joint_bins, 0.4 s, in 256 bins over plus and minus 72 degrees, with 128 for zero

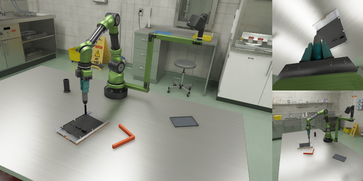R joints 18 5 18 113 -24 71 16, 350 -16 186, 4 -3 -100, 56 83 -1, 31. Camera 1200 601 703, -84 -31 -44, -38 92 7

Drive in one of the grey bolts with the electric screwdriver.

128 128 128 128 128 128 128 0
